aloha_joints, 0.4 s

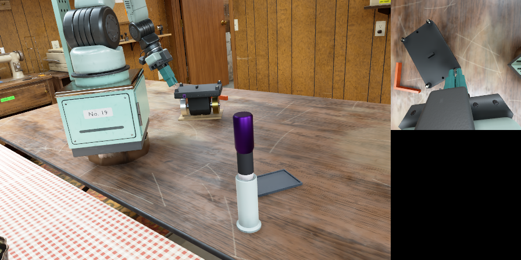R joints -76 34 -2 133 -56 30 160, 181 262 153, 39 -19 -90, -52 -85 -5, 6. Camera 243 -975 408, 0 94 -35, 99 -4 -10
[-1.333, 0.600, -0.040, 2.314, -0.971, 0.518, 2.786, 0.06]

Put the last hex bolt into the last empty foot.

[-1.346, 0.629, -0.056, 2.307, -0.991, 0.497, 2.812, 0.00]
